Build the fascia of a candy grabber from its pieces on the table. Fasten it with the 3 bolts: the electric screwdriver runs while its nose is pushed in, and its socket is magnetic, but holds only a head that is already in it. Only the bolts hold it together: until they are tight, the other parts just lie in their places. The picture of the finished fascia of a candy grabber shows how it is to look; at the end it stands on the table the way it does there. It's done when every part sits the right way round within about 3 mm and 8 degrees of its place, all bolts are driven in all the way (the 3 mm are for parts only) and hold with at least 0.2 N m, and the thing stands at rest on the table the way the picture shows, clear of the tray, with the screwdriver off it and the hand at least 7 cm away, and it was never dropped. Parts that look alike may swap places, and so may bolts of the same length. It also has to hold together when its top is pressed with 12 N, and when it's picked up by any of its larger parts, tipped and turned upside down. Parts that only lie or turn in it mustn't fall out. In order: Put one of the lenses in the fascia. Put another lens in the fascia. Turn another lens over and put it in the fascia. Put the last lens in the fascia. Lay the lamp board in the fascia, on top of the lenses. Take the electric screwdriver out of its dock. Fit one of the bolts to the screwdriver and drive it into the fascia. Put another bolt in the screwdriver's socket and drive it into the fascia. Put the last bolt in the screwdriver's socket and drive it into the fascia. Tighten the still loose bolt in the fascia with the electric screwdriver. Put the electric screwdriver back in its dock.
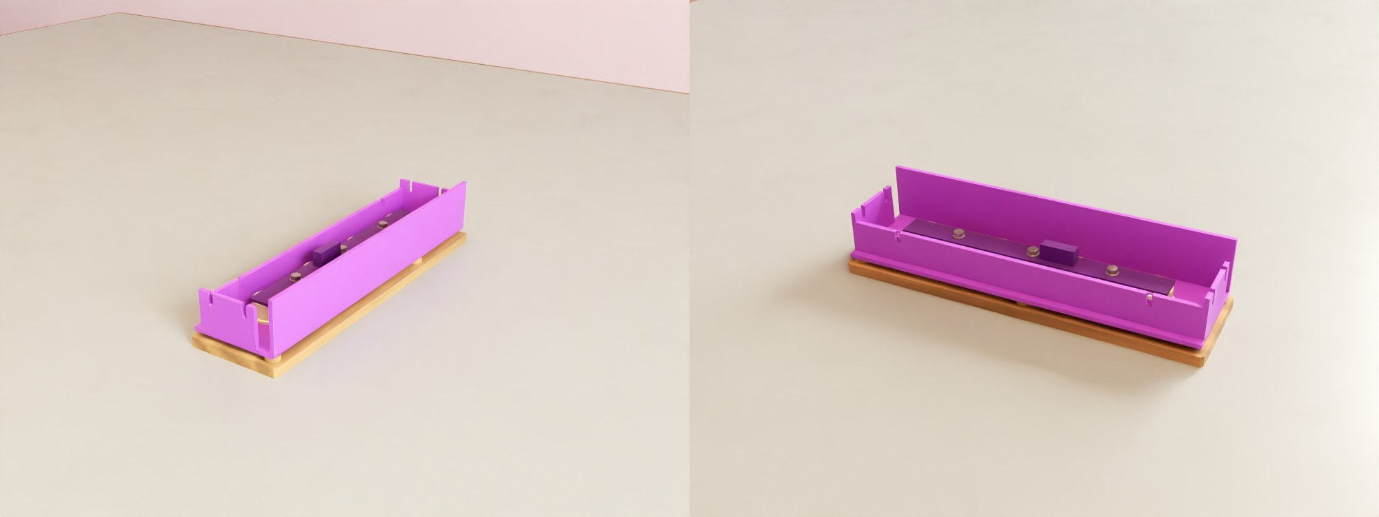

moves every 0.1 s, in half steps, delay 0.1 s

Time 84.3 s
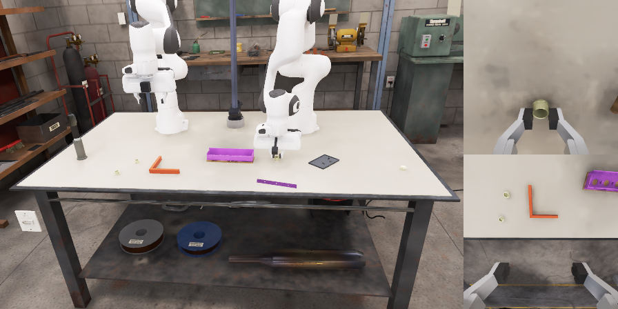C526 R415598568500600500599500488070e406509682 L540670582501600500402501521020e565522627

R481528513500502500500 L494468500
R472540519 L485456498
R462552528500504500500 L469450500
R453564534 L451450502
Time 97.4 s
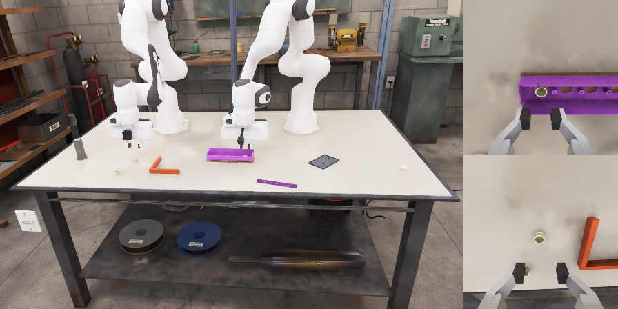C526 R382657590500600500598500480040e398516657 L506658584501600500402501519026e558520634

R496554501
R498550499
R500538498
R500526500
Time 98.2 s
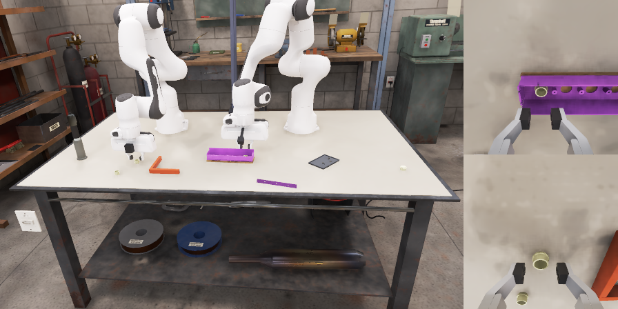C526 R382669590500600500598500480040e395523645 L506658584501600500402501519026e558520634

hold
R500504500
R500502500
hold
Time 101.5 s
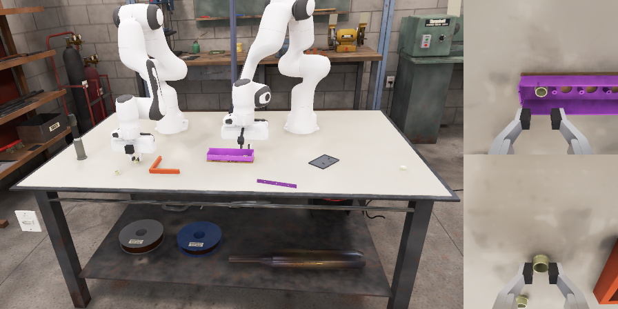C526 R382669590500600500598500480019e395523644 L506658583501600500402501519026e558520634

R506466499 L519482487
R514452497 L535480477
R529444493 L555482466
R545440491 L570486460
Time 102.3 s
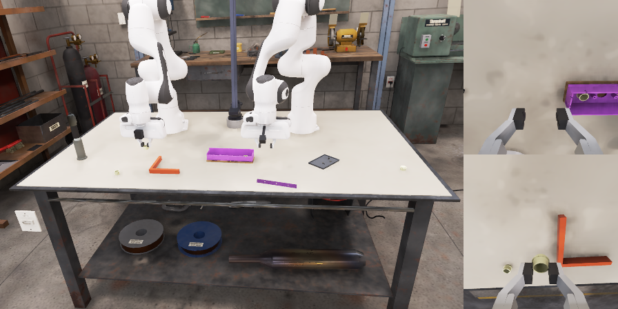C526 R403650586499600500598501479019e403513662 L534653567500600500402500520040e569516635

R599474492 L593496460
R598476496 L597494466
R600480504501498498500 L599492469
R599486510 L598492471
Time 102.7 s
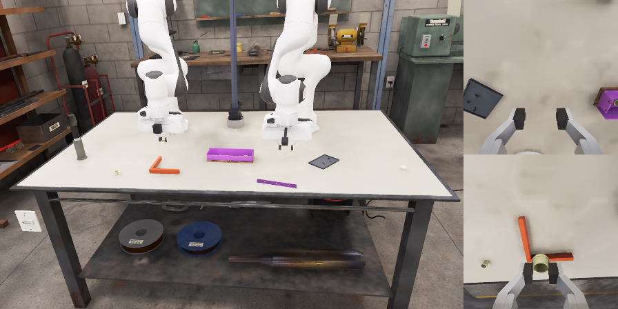C526 R422645585500600500598500479019e408512665 L552652561500600500402500520040e575516635

R600492514500498500500 L599494475
R598496515 L601496483
R597500517500498498500 L602494489
R597504519 L601494493
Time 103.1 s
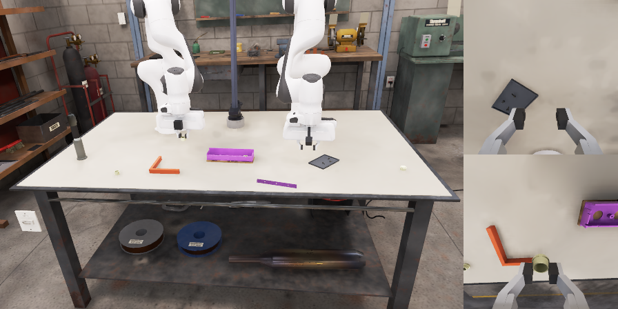C526 R443644588499600500598501480019e413512666 L574650557500600500402500520040e580515635

R598512515 L601494500
R596518505500498500500 L600496506
R584528500 L601498508
R572536499 L598498506
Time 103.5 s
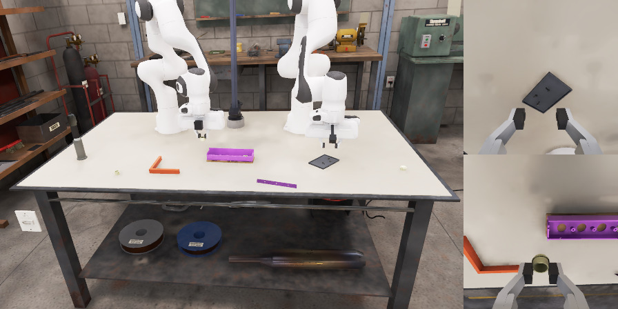C526 R465649590499600501598501481019e419516659 L598649558500600500402500520040e586515636

R551542500 L599498502
R531544500 L603496499
R512538499 L605496492
R504526499 L601496485
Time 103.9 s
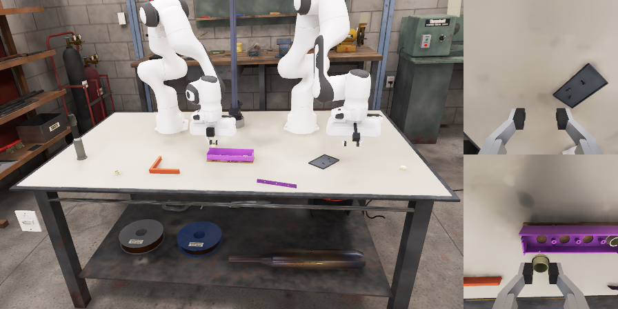C526 R471657590499600500598501481019e424521651 L617649557500600500402500520040e592516634

R500514498 L598496480
R498506500 L597496476
L597494476
L597494476
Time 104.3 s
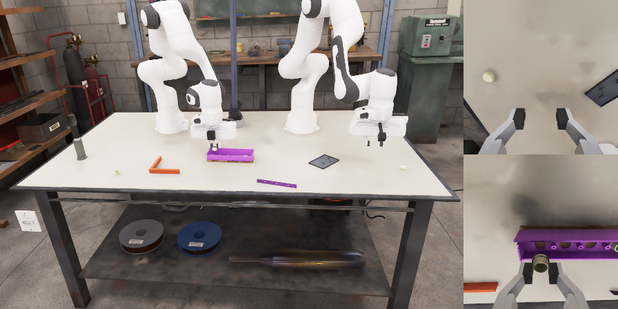C526 R471658590500600500598500481019e424522650 L641648551500600500402500520040e598520629

L594498479
L582506482
L565514486
L545518489
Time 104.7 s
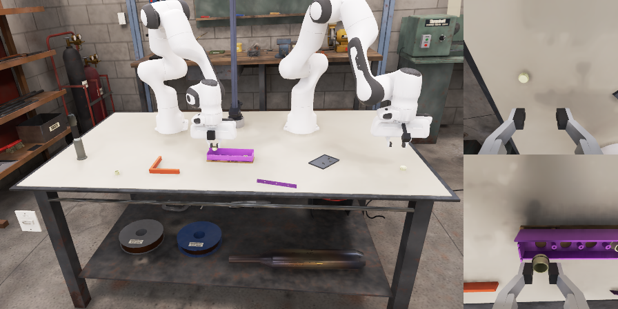C526 R471658590500600500598500481019e424522650 L656649548500600501402499519040e605525624

L525520494
L511518495
L504512499
L500504500
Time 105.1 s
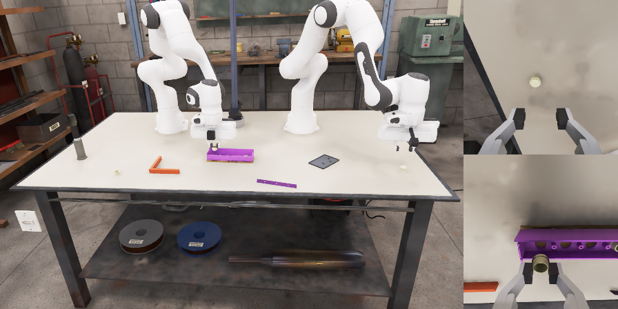C526 R471658590500600500598500481019e424522650 L660652547500600500402500519040e607528621

hold
hold
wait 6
R500502500
R500508500
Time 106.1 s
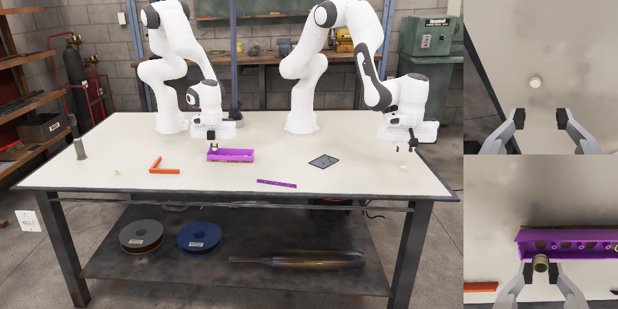C526 R471659590500600500598500481019e424522650 L659652547500600500402500519040e607528621

R500516500
R500524500
R500528500
R500526500
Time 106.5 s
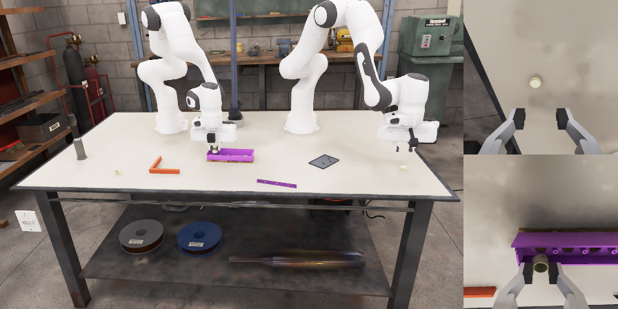C526 R471663590500600500598500481019e426524647 L659652547500600500402500519040e607528621

R500520500
R498512500
R498508500
R500506500
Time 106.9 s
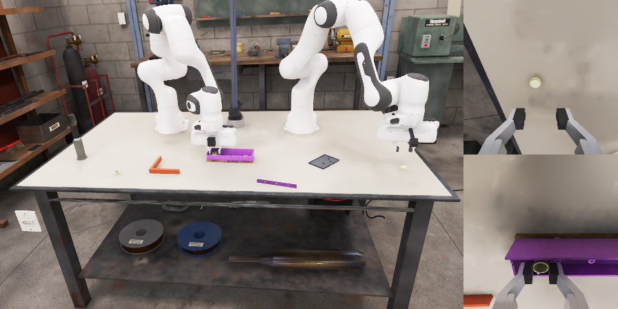C526 R471667590500600500598500481019e427526645 L659652547500600500402500519040e607528621

R500506500
hold
R500502500
R500504500
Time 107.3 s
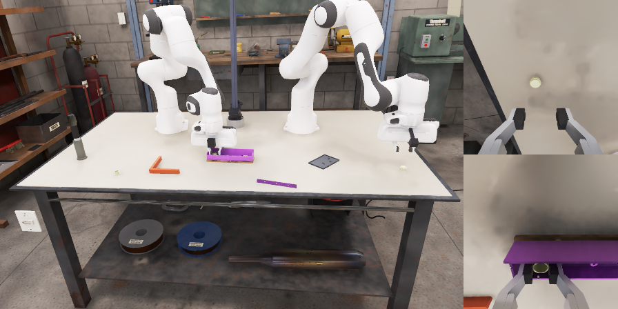C526 R471667590500600500598500481019e427527645 L659652547500600500402500519040e607528621

hold
hold
hold
hold
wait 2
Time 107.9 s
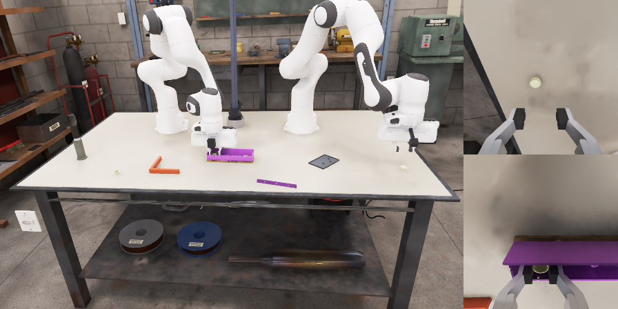C526 R471667590500600500598500481019e428527644 L659652547500600500402500519040e607528621

hold
R502502500
hold
hold
R500502500502498500515
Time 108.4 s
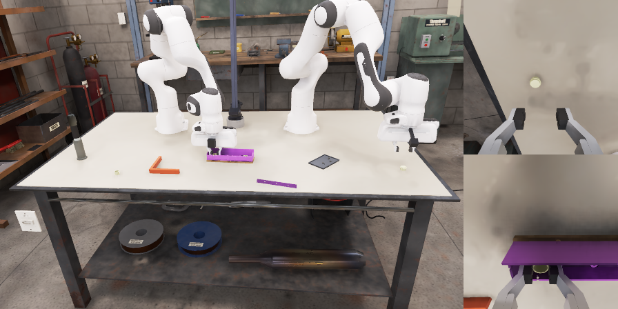C526 R471667590500600500598500481019e428527644 L659652547500600500402500519040e607528621

R500502500502498500507
R500500500500500500500
hold
R500498500
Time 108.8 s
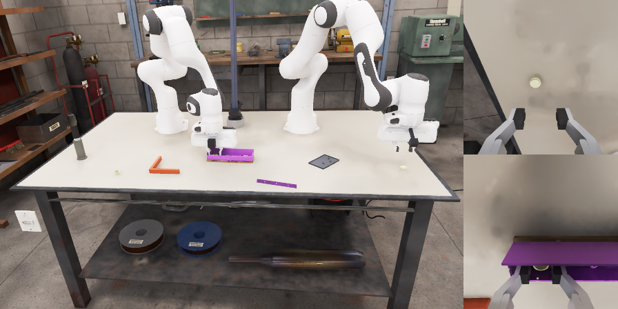C526 R471668590500600501598500482026e428527644 L659652547500600500402500519040e607528621

R500490500
R500478500
R502466500
R502464500
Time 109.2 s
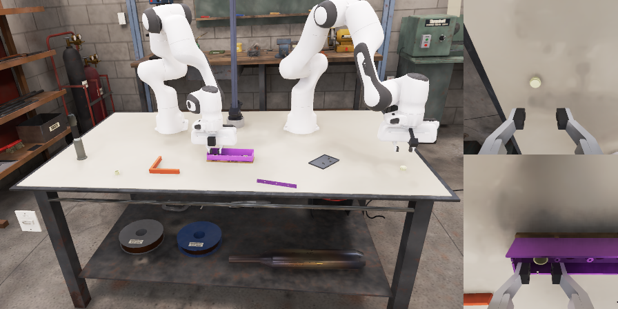C526 R471662590500600500598500482026e426525647 L659652547500600500402500519040e607528621

R502468500
R500478500
R500488500
hold
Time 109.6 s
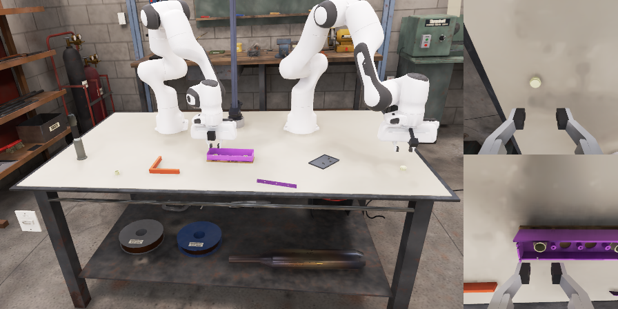C526 R472658590500600500598500482026e424522650 L659652547500600500402500519040e607528621

hold
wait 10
L502504500
L504512501
L507528502
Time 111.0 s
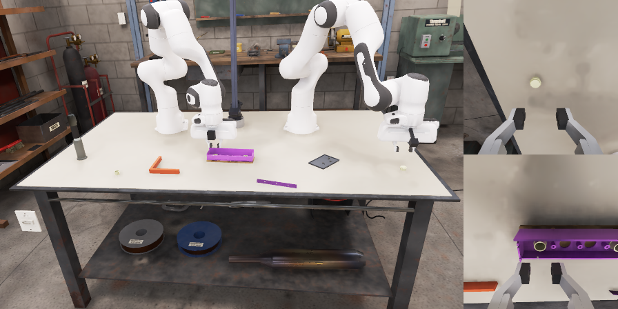C526 R472658590500600501598500482026e424522650 L660653547500600500402500519040e607528621

L508544500
L510554500
L511554501
L510546500
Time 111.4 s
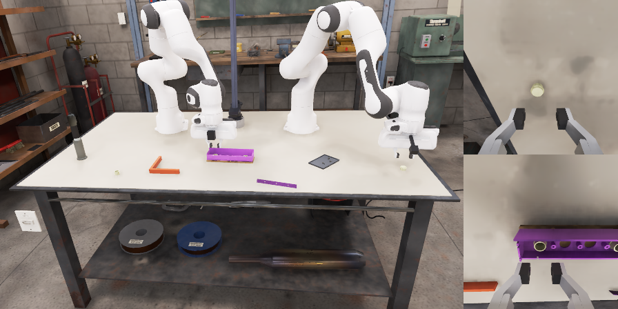C526 R472658590500600501598500482026e424522650 L662662547500600501402500519040e611534616

L504532499
L500520500
L500510500
L500508500
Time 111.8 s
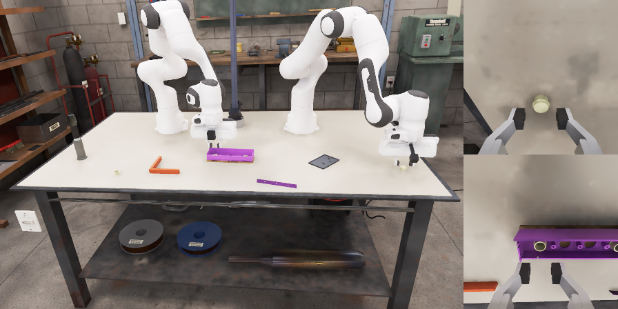C526 R472658590500600501598500482026e424522650 L662669547500600500402500519040e613537613

L500506500
L500504500
L500504500
hold
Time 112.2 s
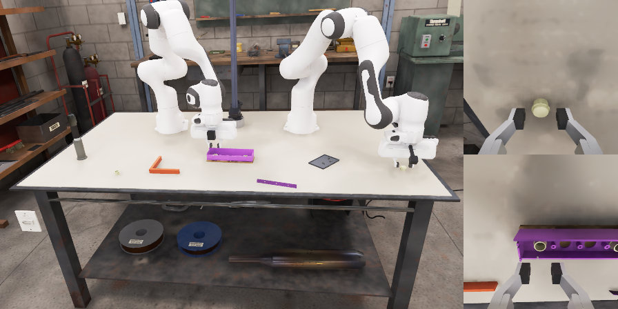C526 R472658590500600501598500482026e424522650 L662670547500600500402500519040e613538613

hold
L500500500
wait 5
L500500500500500500460
hold
hold
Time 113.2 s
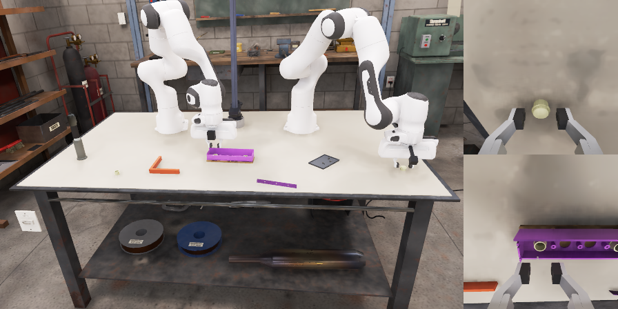C526 R472658590500600501598500482026e424522650 L662670547500600500402500519031e613538613

hold
hold
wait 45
R499498502500502498500 L500496500
R500492506503504497500 L498484500
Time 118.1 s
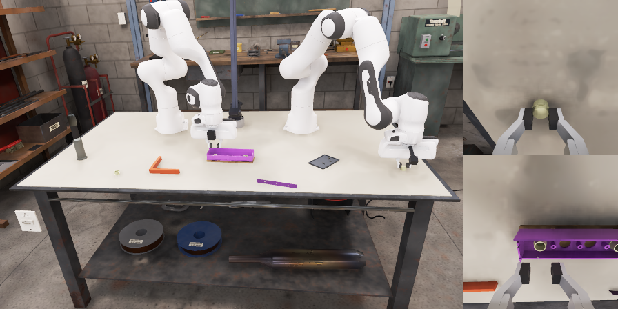C526 R472658590500600501598500481026e424522650 L662670547500600500402500519019e613538613

R499488513509508494506 L494472500500500502500
R500486525516514488500 L484460500499500504500
R499486537522524480500 L467460500500500508500
R503484547530532472500 L446462499497500511500
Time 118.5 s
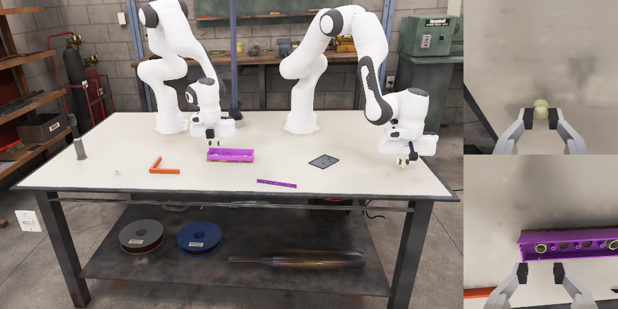C526 R471656594507599508596495473032e420519653 L660664547498600500402498519019e610533617

R508484548535536468500 L424474500496502517500
R513482542536538464500 L407486500495502520500
R515476535538540462500 L398494503496502524500
R515468525538542462500 L394498504496502526500
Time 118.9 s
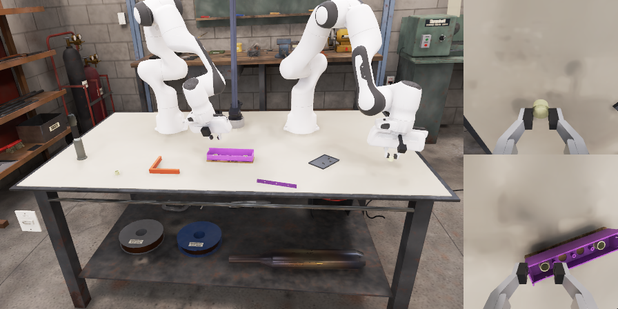C526 R473652603535590525582483445032e414517654 L643659547486599497403487520019e607527622

R516460513535540460500 L394496506496502526500
R512452499533540457500 L393494508496504526500
R507446486533540457500 L395490510496504526500
R501440473532540455500 L396490512496502526500
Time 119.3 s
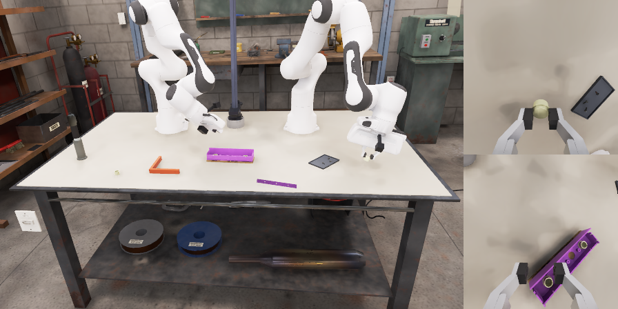C526 R476643605568568529555479419032e410516657 L620658549468595494407470523019e605524625

R495434462530540453500 L394488514498502525500
R484430452528540454500 L396484514498502525500
R474428445525540452500 L396480514500502527500
R464430439525540452500 L398478511500502527500
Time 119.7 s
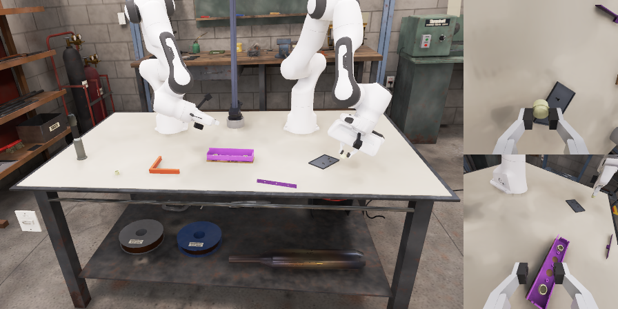C526 R475629597592537515522485404032e405515658 L598655552451587493415454525019e601521628

R462434439522536455500 L398476511500504527500
R470444446517532461500 L398474513502504526500
R485456456513524468500 L399474517503502528500
R505472470509516477500 L398474519503502528500
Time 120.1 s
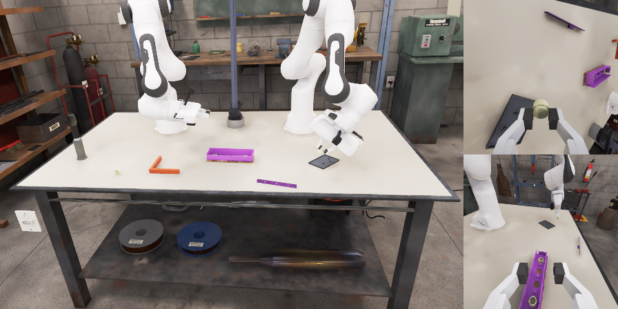C526 R468616585599508493494496400032e400515657 L576650555436576495425439526019e597519630

R518484481503510487500 L398472521503502528500
R523494492 L399470523505504528500
R518500498 L401468523505504528500
R513502501502500500500 L400464521507502527500
